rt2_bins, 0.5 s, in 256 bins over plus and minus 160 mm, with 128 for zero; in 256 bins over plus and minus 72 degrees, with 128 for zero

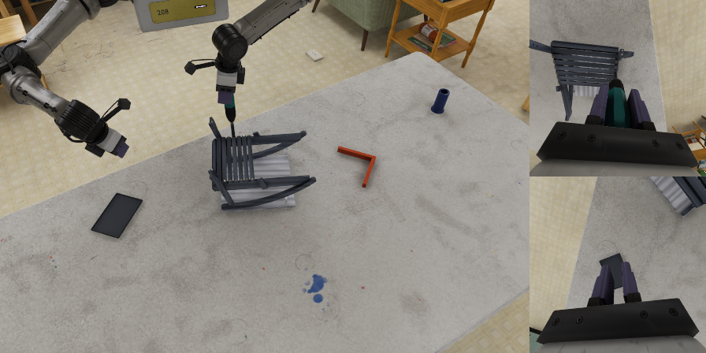R 538 -258 259, -28 28 -92, 71 70 0, 16. L 452 58 303, -6 -15 -99, -97 26 2, 30. Base. Camera 1390 -57 1064, -62 15 -77, 26 97 -2

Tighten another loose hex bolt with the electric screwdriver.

0 128 128 128 128 128 128 211 128 128 127 128 128 128 254 128 128 128
